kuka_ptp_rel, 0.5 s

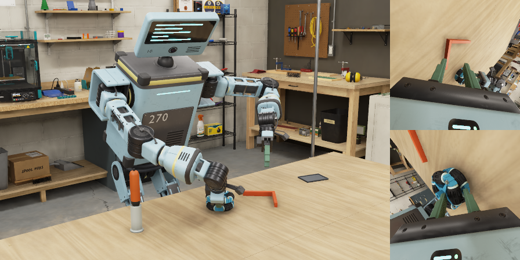R joints 90 11 -83 43 -63 89 -19, 512 -45 54, -52 49 -69, 50 -48 -72, 40. L joints 90 79 -91 127 62 -32 -77, 448 270 127, 49 -46 -74, 54 -51 67, 40. Torso joints 439. Base. Camera 1824 -1125 707, -78 58 -22, 60 80 -1

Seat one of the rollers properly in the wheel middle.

R: PTP_REL {A1 0.35, A2 1.04, A3 -0.59, A4 2.82, A5 -0.99, A6 -1.57, A7 1.58}
R: GRIP(0.0)
